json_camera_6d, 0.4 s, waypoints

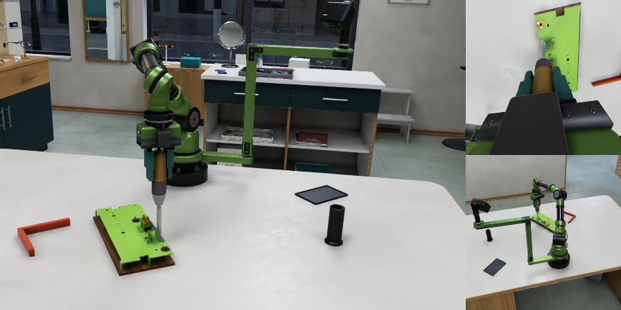R -177 45 1192, -4 95 31, -90 10 -41, 35. Camera 612, 4 -95 -31
{"arm": {"position": [-0.177, 0.045, 1.192], "rotation": [0.424, 0.296, -0.856, -0.905, 0.097, -0.414], "gripper": 0.035}}

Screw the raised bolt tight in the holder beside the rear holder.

{"arm": {"position": [-0.178, 0.048, 1.193], "rotation": [0.423, 0.291, -0.858, -0.905, 0.098, -0.413], "gripper": 0.000}}
